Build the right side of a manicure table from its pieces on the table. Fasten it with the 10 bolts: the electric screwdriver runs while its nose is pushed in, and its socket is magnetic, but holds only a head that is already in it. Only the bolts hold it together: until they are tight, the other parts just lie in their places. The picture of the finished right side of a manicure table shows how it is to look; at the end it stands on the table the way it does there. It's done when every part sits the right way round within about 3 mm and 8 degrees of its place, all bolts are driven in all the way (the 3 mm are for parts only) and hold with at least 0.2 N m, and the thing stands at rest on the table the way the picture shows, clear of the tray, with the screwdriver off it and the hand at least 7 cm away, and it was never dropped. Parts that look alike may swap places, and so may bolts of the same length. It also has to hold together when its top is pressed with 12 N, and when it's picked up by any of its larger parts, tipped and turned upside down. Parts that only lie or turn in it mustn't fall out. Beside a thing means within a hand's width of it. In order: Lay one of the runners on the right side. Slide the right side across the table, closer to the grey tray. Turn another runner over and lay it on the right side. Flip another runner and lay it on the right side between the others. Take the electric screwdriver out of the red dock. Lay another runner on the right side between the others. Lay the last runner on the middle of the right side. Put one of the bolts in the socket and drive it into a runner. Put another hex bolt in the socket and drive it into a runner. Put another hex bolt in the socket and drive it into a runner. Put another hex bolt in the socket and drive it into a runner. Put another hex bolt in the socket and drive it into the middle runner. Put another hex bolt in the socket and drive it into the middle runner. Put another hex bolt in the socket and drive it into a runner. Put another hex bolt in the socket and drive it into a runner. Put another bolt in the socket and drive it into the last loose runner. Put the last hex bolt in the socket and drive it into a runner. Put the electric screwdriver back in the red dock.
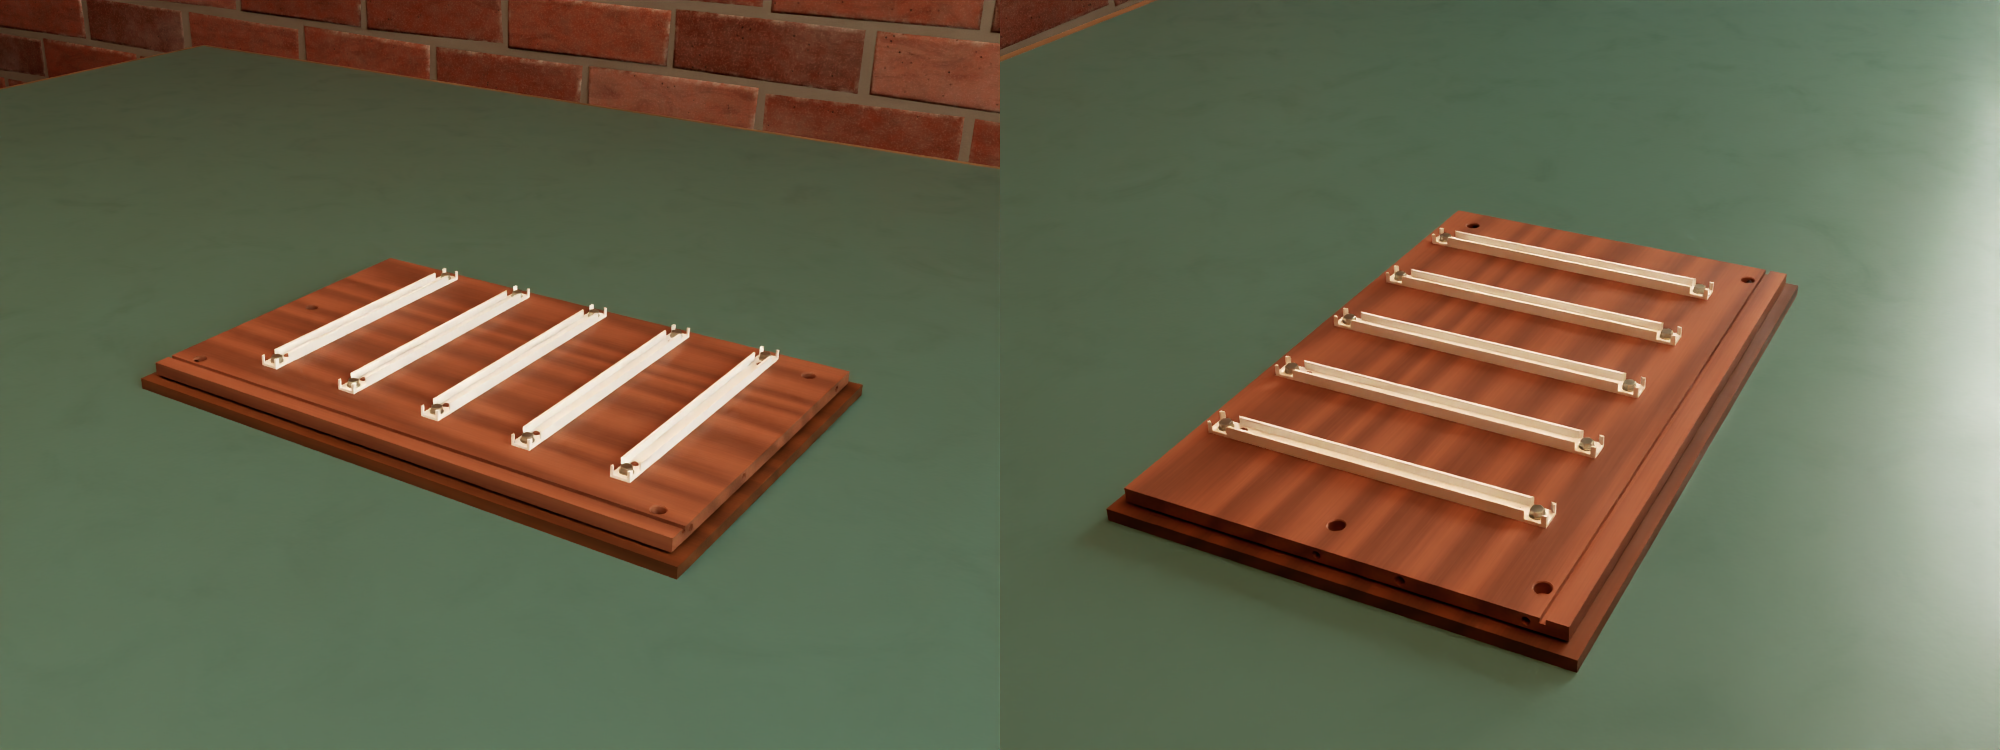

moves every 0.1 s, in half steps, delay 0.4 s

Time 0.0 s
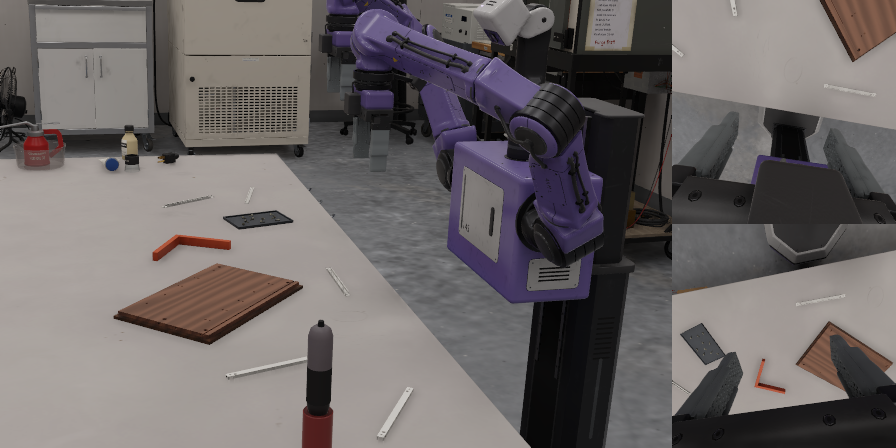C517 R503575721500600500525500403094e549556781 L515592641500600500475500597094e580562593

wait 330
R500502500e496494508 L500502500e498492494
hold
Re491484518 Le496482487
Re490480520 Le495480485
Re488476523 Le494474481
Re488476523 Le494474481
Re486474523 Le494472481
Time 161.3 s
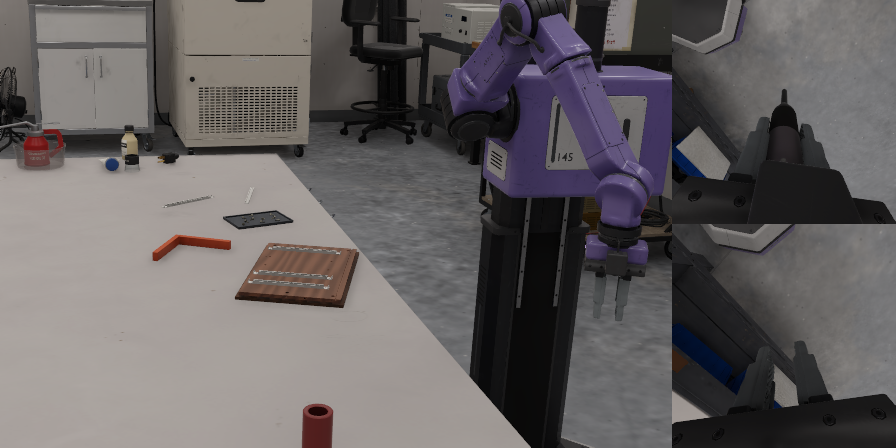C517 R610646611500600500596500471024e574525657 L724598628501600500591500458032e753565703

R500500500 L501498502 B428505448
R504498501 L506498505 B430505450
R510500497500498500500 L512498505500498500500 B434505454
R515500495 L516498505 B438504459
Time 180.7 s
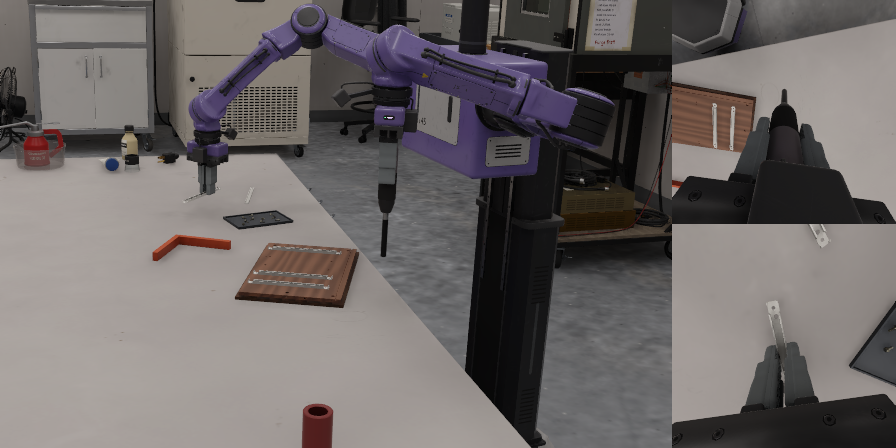C517 R425656811500600500594500465009e484549840 L523598636500600499488499401032e603567630

R569500380499436498500
R568500382499438498500
R568498382498438501500
R566496383498438501500
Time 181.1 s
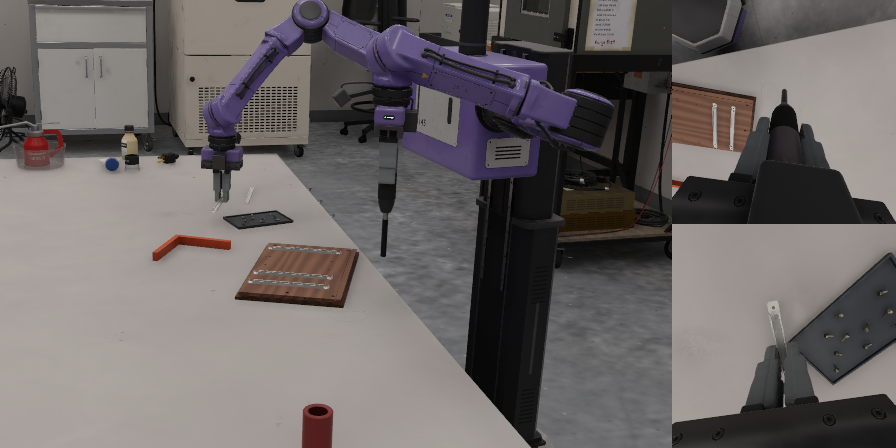C517 R436655791499600500600501502009e483546834 L523598636500600499488499401032e603567630

R566496383500438500500e489504437
R566498383500438500500
R566500383500438500500
R566500383497438499500
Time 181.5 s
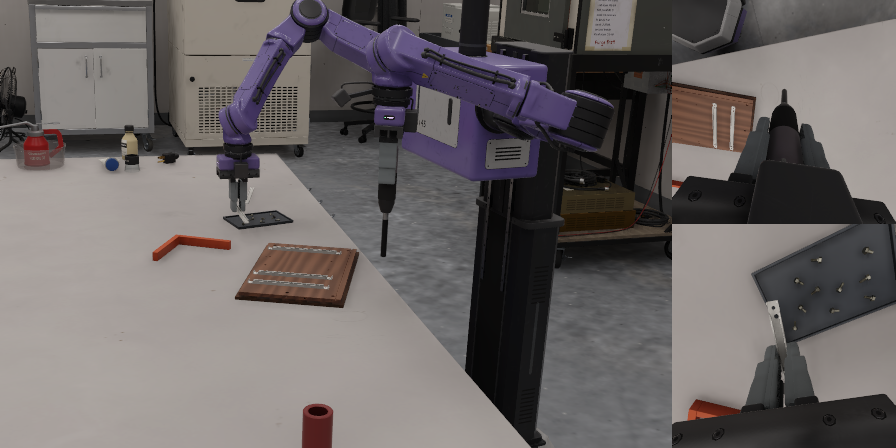C517 R448655771500600500593500538009e482545823 L523598636500600499488499401032e603568630

R566498383497438499500
R568496382497438499500e501524424
R571498384498436501500
R568500389500438500500
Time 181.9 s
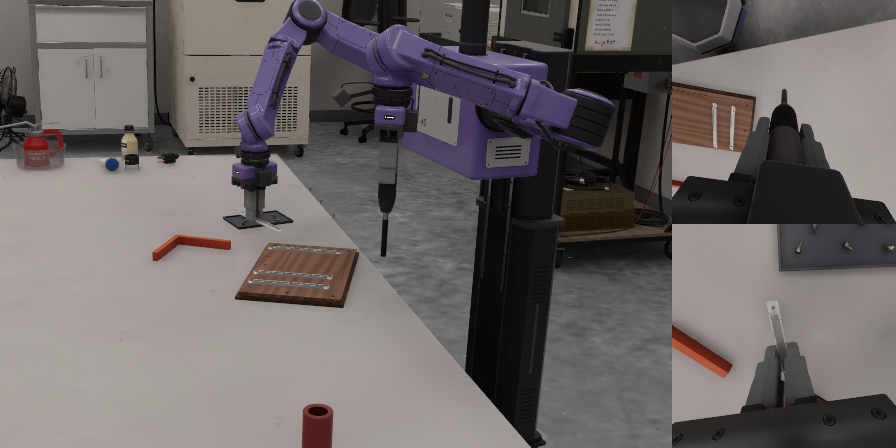C517 R459655751500600501573500569009e481547810 L523598636500600499488499401032e603567630

R563502394498442501500
R551508409498452501500
R541514429498462501500e509536447
R527520454498476501500
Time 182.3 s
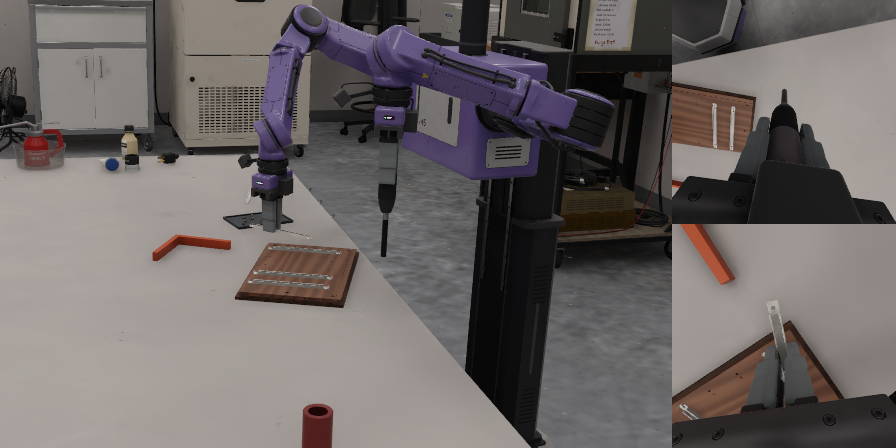C517 R470654731500600500543500590009e482551797 L523598636500600499488499401032e603567630

R515522474
R505518490
R501514497500498500500
hold
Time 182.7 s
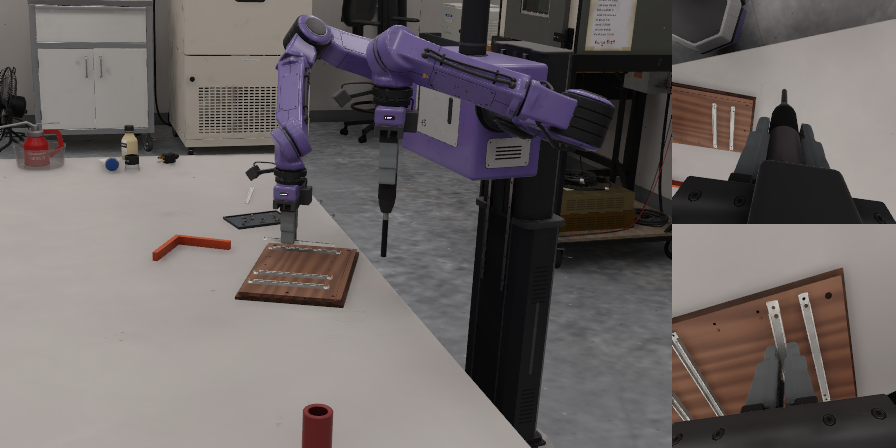C517 R479656716500600500516500599009e484556787 L523598636500600499488499401032e603567630

hold
hold
hold
hold
